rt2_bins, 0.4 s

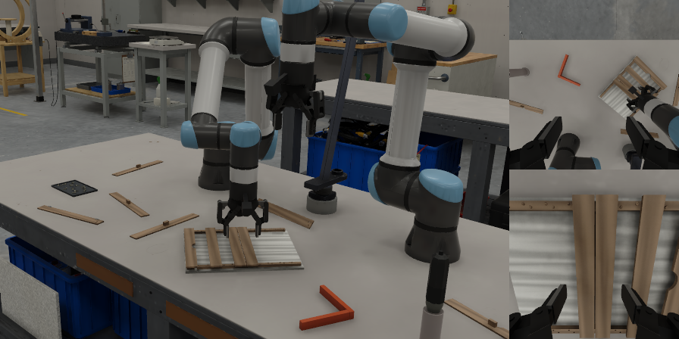R 428 33 58, 0 0 -100, 75 -66 0, 75. L 503 248 398, 1 0 -100, 0 -100 0, 85. Camera 1555 1042 698, -72 -62 -29, -66 75 3

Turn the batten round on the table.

0 128 126 109 128 128 128 30 128 128 128 128 128 128 0
